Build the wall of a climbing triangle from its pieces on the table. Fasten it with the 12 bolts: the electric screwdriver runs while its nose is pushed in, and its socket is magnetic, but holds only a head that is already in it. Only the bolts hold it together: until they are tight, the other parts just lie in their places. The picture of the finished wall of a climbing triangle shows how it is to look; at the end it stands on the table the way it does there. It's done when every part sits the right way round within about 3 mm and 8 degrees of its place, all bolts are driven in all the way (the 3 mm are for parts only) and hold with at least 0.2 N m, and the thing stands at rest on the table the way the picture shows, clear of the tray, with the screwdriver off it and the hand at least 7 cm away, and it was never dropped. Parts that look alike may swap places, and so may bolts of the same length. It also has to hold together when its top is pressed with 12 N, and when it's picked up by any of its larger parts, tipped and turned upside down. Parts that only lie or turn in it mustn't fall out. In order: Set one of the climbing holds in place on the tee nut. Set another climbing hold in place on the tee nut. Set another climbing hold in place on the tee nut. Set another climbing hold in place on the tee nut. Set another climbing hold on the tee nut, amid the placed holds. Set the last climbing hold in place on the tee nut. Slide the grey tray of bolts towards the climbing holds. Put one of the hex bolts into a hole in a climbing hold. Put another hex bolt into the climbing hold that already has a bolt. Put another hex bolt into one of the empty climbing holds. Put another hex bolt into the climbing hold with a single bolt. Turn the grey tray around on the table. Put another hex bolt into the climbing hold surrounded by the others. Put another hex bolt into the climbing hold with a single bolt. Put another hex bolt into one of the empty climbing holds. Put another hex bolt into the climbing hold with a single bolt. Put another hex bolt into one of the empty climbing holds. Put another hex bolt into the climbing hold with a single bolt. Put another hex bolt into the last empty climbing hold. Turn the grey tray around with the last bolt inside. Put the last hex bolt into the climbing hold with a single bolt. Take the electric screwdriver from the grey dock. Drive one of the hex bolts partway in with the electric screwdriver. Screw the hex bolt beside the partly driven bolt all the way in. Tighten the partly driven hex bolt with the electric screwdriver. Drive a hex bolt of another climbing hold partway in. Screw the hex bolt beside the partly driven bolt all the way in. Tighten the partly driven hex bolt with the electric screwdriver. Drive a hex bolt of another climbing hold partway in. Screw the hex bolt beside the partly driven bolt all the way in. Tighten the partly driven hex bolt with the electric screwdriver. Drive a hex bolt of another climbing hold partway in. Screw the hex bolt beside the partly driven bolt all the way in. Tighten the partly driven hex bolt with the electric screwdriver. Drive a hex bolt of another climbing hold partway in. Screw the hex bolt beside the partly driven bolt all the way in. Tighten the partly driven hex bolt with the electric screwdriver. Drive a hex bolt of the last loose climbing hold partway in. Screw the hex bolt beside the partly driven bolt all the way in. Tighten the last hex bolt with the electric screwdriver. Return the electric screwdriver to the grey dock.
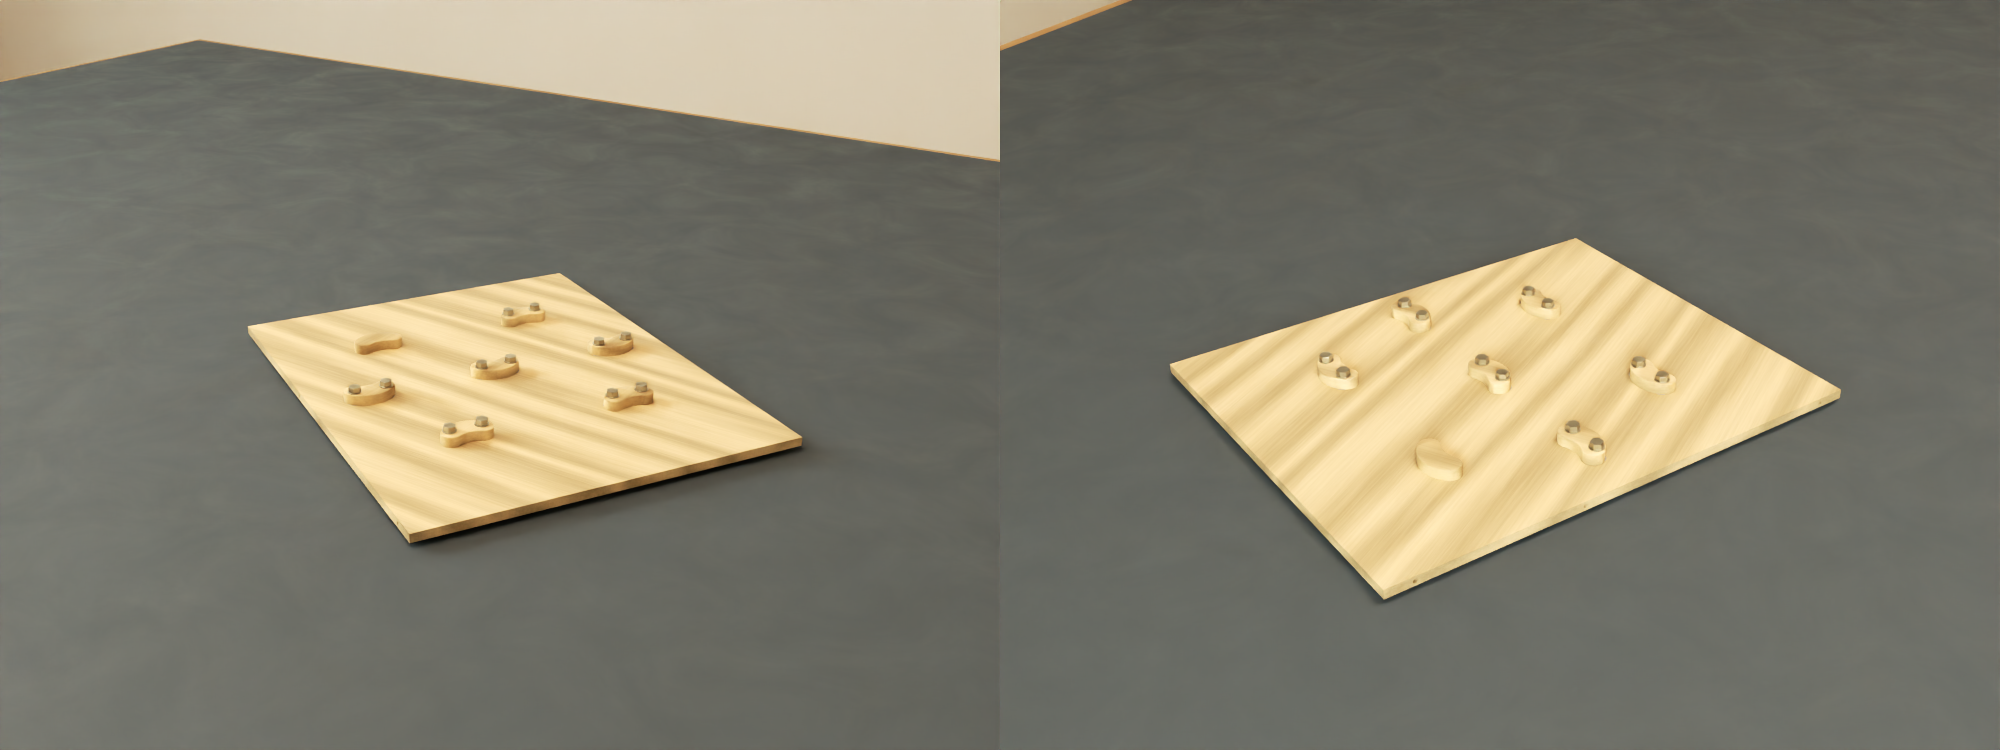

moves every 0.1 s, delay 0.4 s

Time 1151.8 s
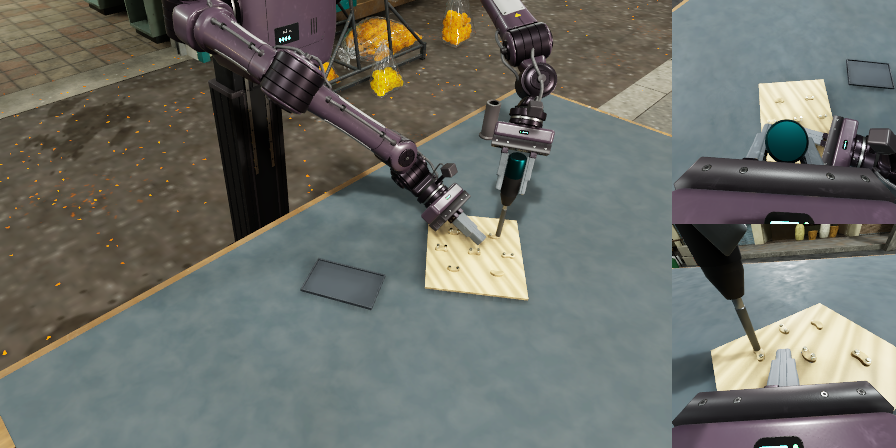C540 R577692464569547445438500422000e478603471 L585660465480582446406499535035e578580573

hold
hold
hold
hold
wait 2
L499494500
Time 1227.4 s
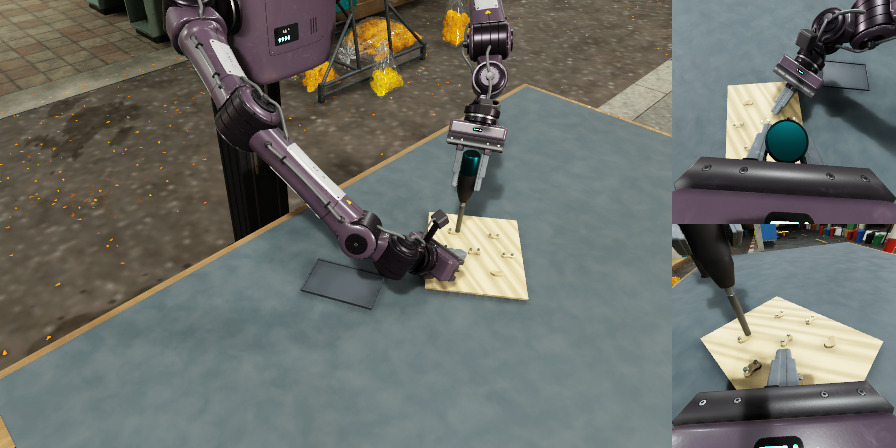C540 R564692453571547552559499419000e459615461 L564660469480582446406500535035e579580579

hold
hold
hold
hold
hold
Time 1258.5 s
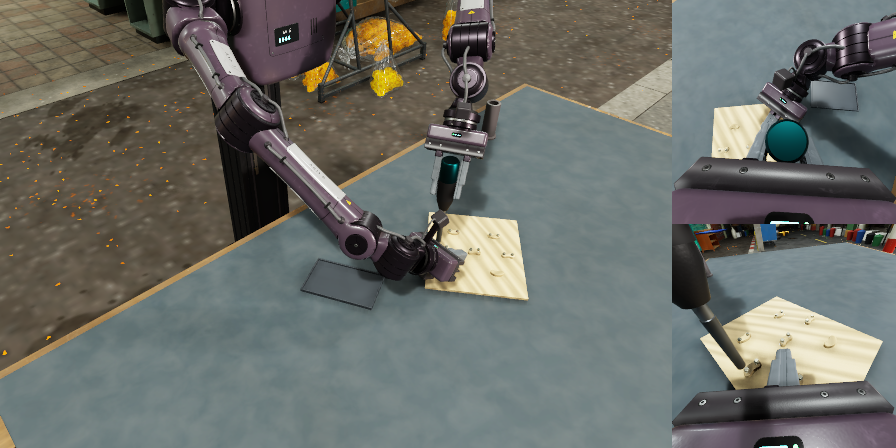C540 R564692453571547552559499419000e459615460 L551656457480582446406500535035e574578566

L502503498
L501505500
L500505501
L500503501
L499500501
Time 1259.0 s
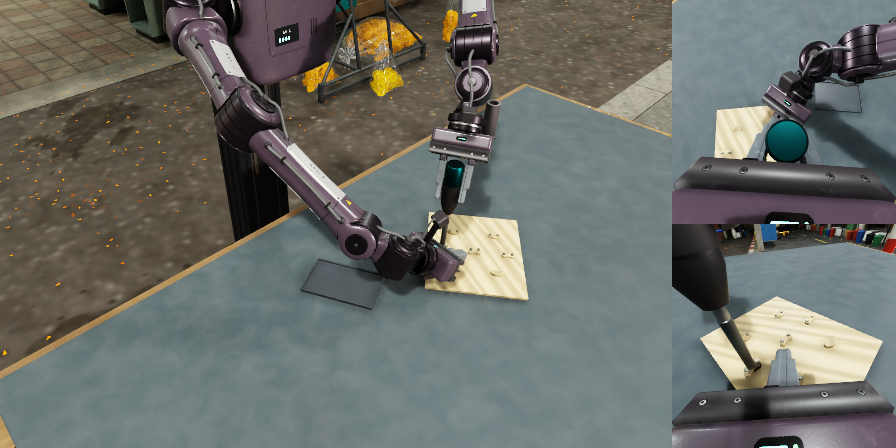C540 R564692453571547552559499420000e459615460 L553657454480582446406500535035e574579564

L498498502
L498498503
hold
hold
L500498502
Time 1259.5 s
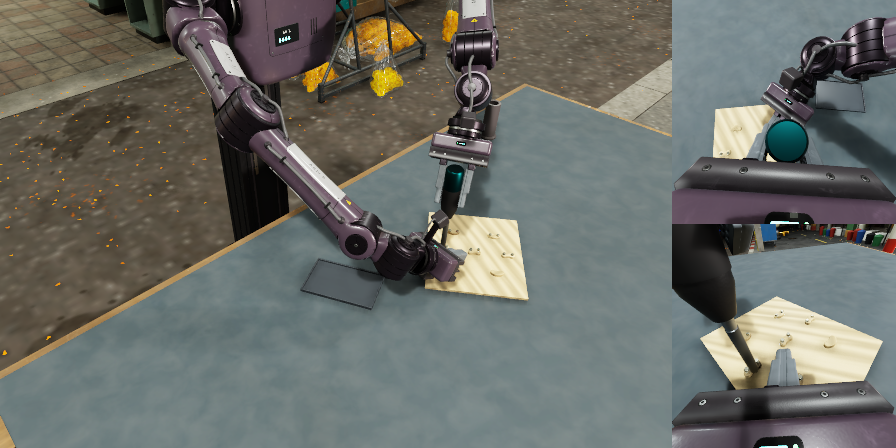C540 R564692453571547552559499419000e459615460 L553659454480582446406500535035e574580564

L500496501
L500493501
L499493502
L497494504
L496495506
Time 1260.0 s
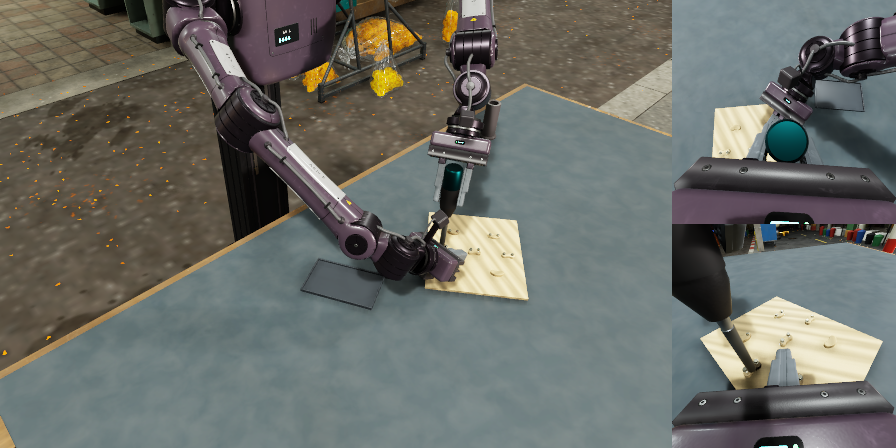C540 R564692453571547552559499419000e459615460 L552659455480582446406500535035e574580565

L496495506
hold
hold
hold
hold
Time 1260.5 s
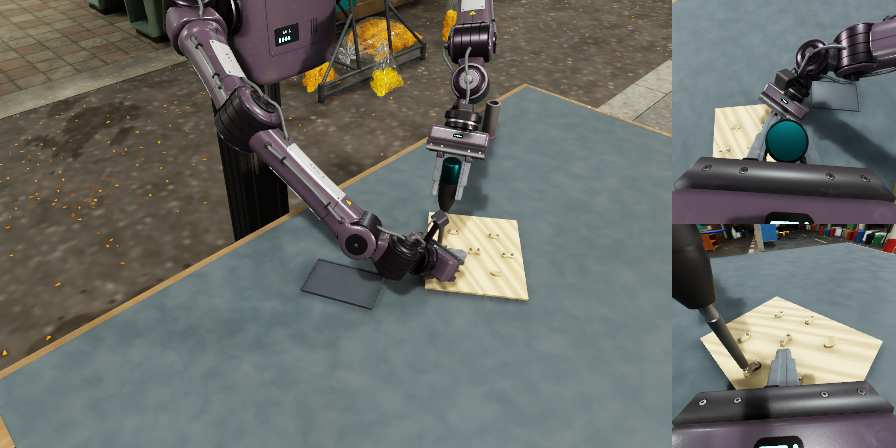C540 R564692453571547552559499419000e459615460 L551656456480582446406500535035e574579566

hold
hold
hold
hold
hold
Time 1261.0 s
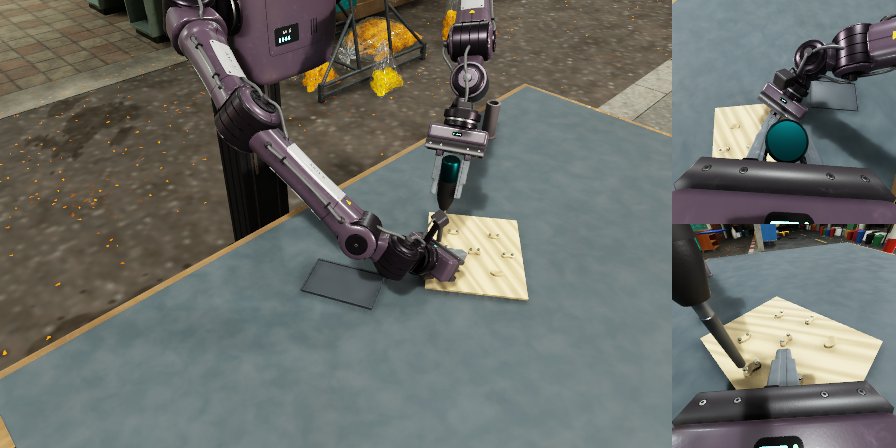C540 R564692453571547552559499419000e459615460 L551656457480582446406500535035e575578566

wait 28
L500502500
L500503500
L499503500
L499502501
L499502501
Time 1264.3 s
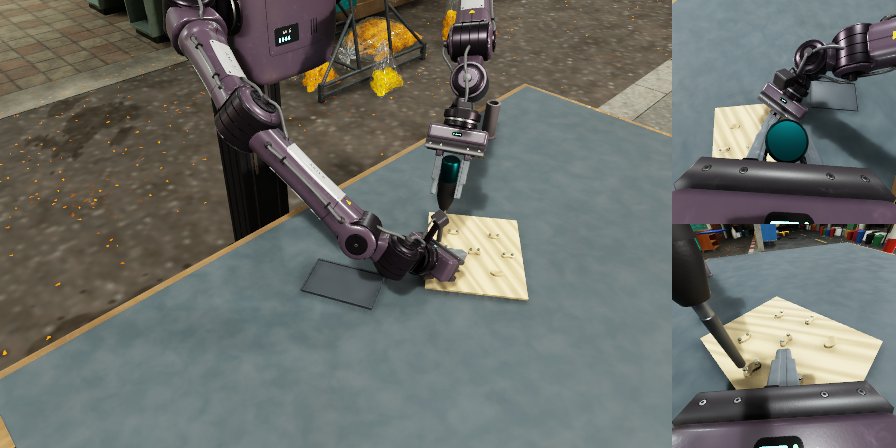C540 R564692453571547552559499419000e459615460 L551656457480582446406500535035e575578566

L500502501
L500502501
hold
L499500500
hold
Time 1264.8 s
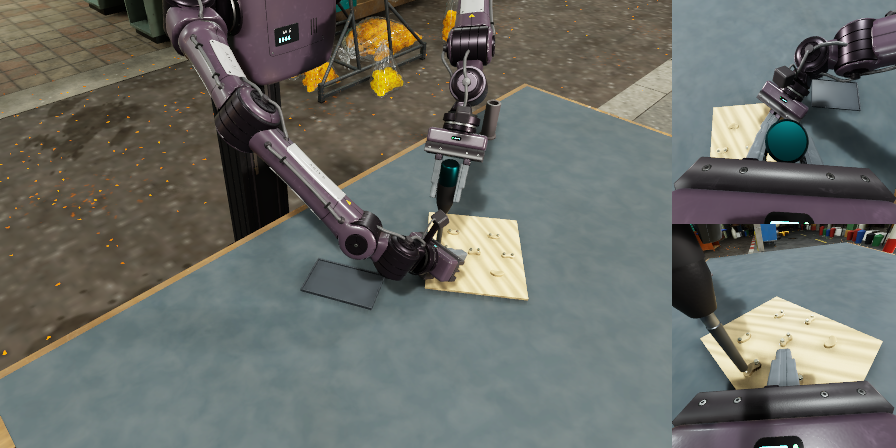C540 R564692453571547552559499419000e459615460 L551658456480582446406500535035e574579566

hold
hold
L499500501
hold
L499501501
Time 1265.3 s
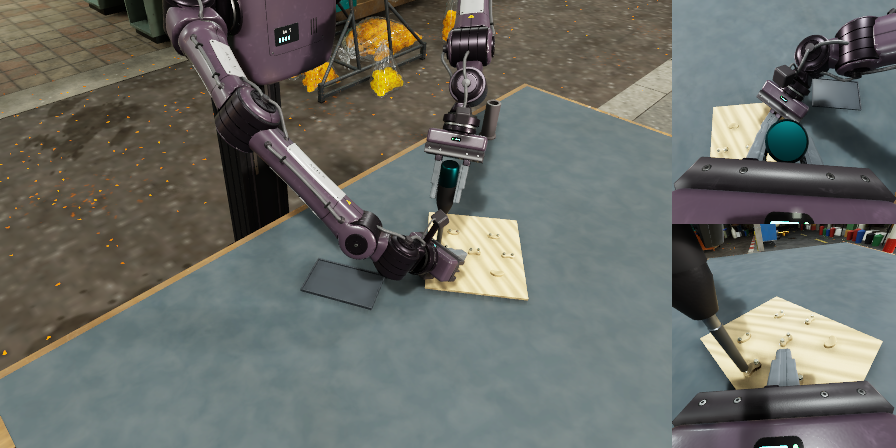C540 R564692453571547552559499419000e459615460 L551658456480582447406500535035e574579565

hold
hold
L499501500
hold
hold
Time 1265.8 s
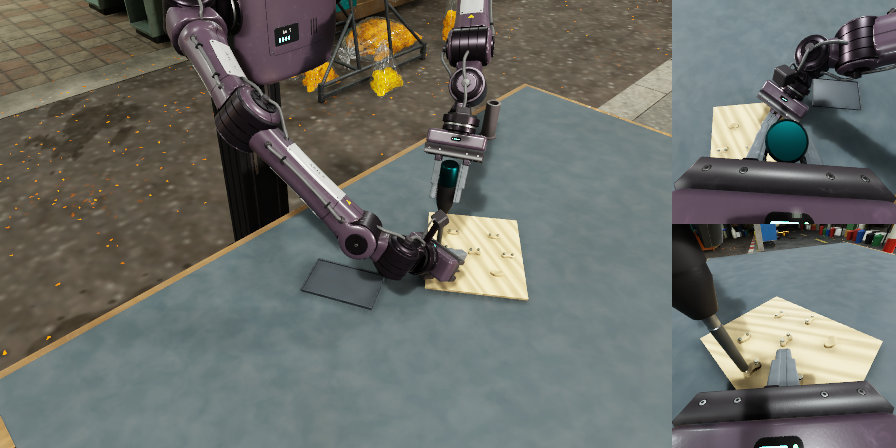C540 R564692453571547552559499419000e459615460 L551658457481582447406501535035e574579566

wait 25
L499499500
L499497500
L499495500
L499493500
L500493501
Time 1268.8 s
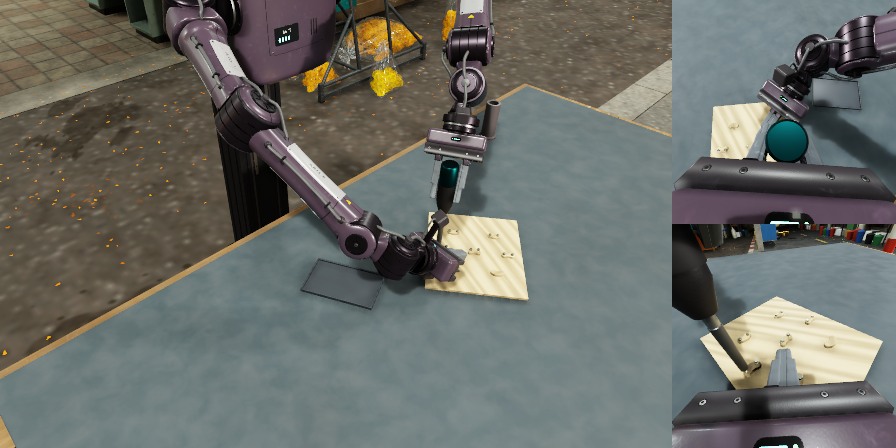C540 R564692453571547552559499419000e459615460 L551658457481582447406501535035e574579566

L500495501
L500497501
hold
hold
hold
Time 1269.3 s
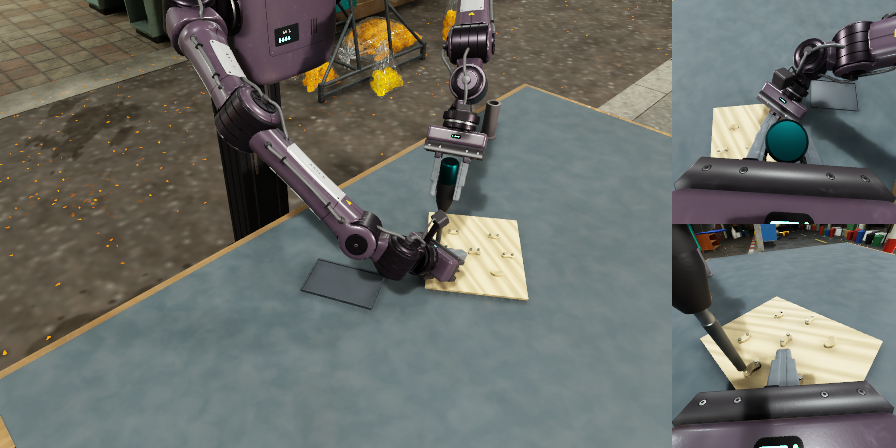C540 R564692453571547552559499419000e459615460 L551656457480582446406500535035e575579566

hold
hold
hold
hold
hold
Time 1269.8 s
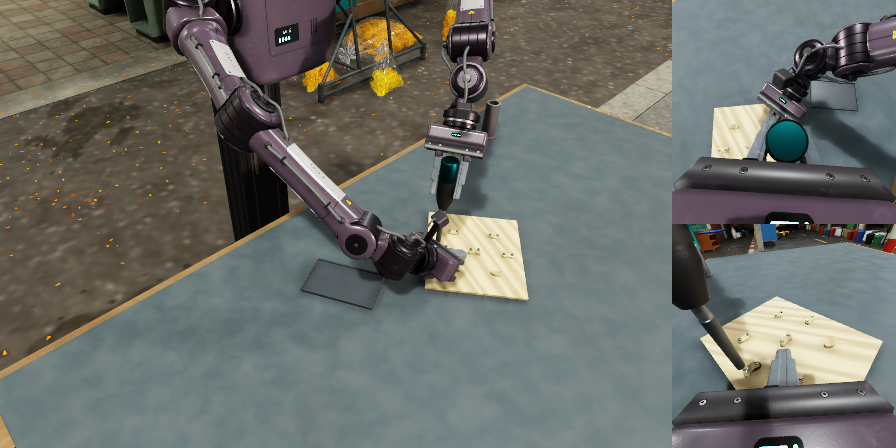C540 R564692453571547552559499419000e459615460 L551656457480582446406500535035e575579566

hold
hold
hold
hold
hold
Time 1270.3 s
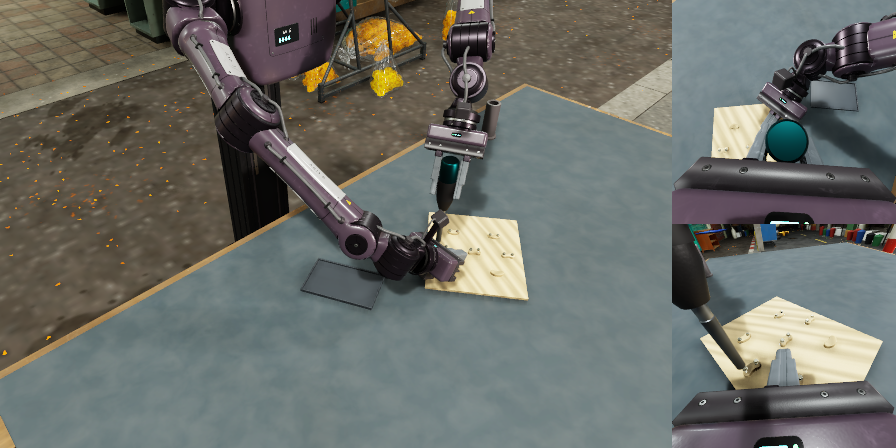C540 R564692453571547552559499419000e459615460 L551656457480582446406500535035e575579566

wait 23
L500501501
L500502501
L500502500
L500501500
L499502500
L499502501
L500501501
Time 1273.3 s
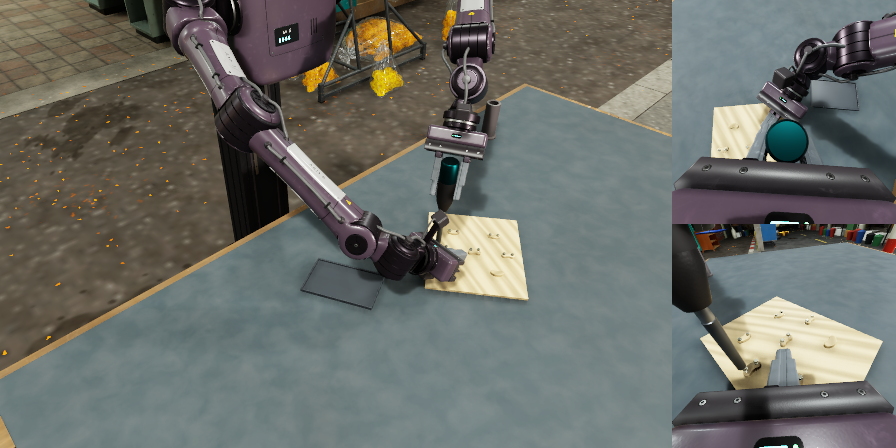C540 R564692453571547552559499419000e459615460 L551657457480582446406500535035e575579566

hold
L500500501
hold
L499499501
hold
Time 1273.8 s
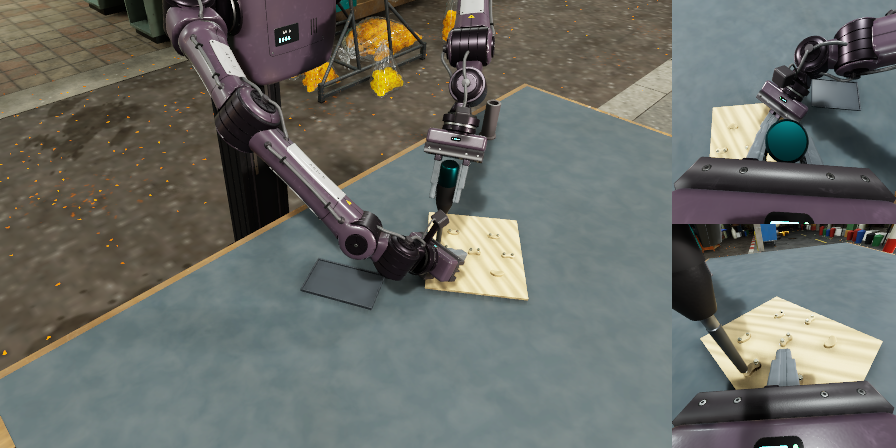C540 R564692453571547552559499419000e459615460 L551658456480582446406500535035e574580566

L500500501
hold
L500501501
hold
hold
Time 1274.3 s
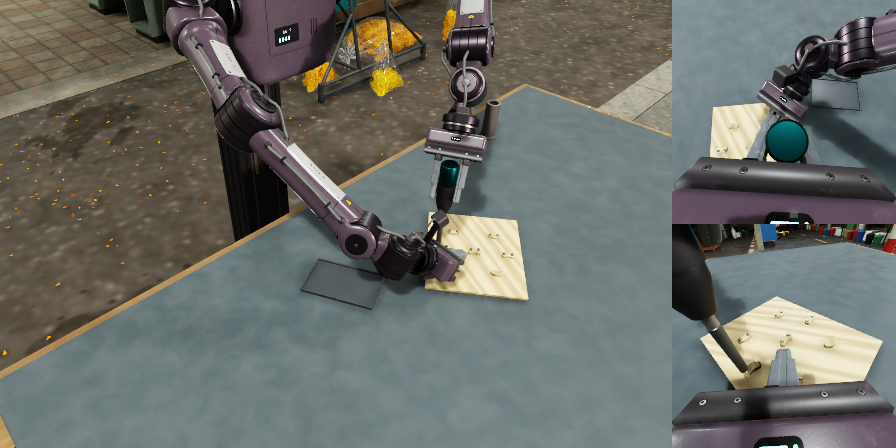C540 R564692453571547552559499419000e459615460 L551658457480582446406500535035e574580566

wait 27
L499502501
L499503501
L499505500
L499506500
L499506500
L499506501
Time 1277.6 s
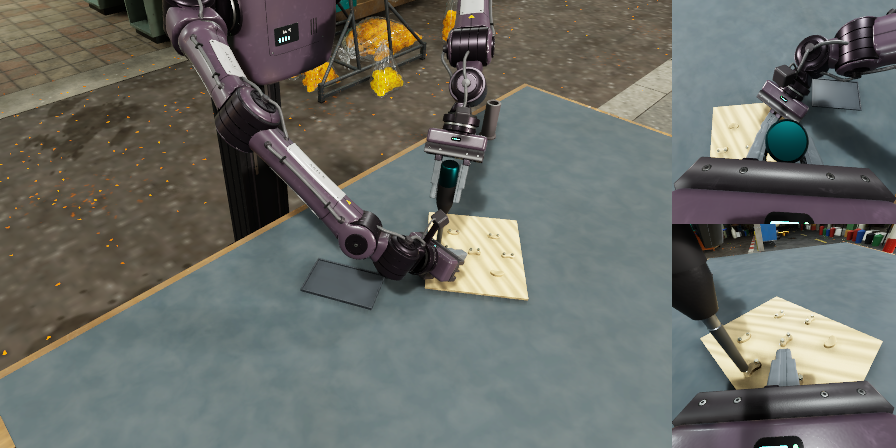C540 R564692453571547552559499419000e459615460 L551659457480582446406500535035e575580566

hold
L499506500
hold
hold
L499505500
hold
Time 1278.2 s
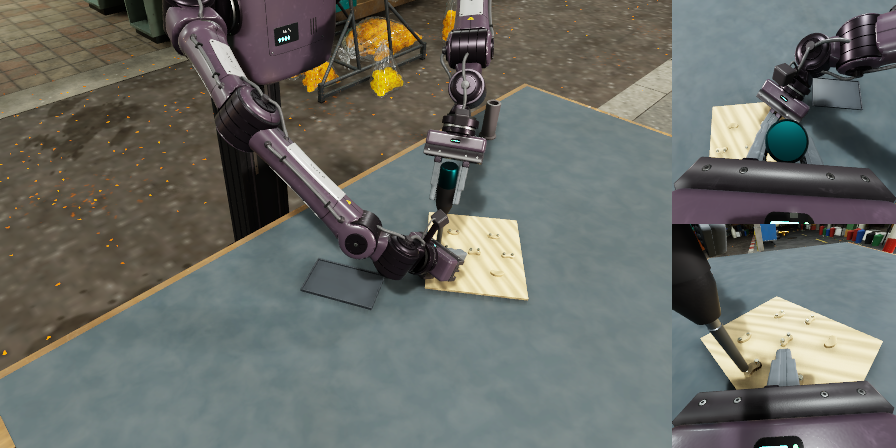C540 R564692453571547552559499419000e459615461 L551659457481582446406501535035e574580565

hold
hold
L499506500
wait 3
L499505501
L499502501
L499499501
L499499501
hold
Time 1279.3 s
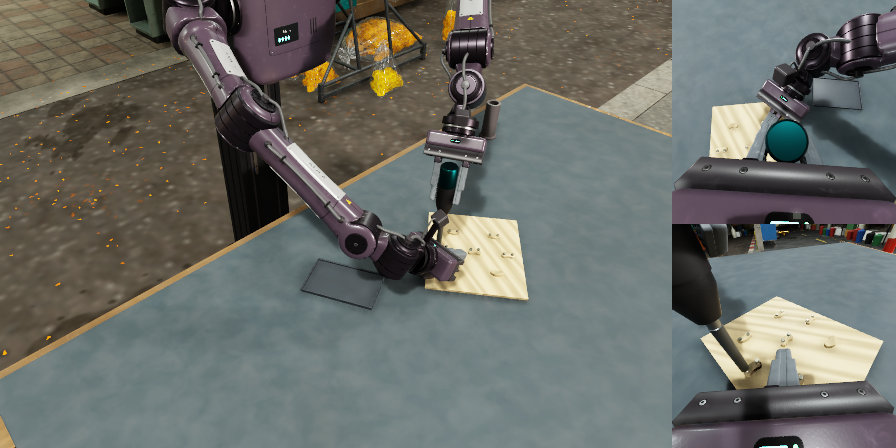C540 R564692453571547552559499419000e459616461 L551659456481582447406501535035e574580565

hold
hold
hold
hold
hold
hold
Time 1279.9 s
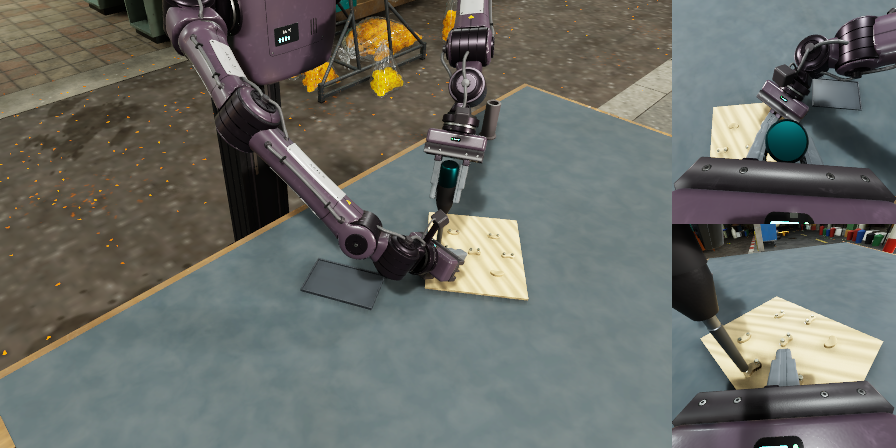C540 R564692453571547552559499419000e459615460 L551659457481582446406501535035e574580566

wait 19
L499501500
L499499500
L499497500
L499495500
L500493500
L500492501
L500493502
hold
hold
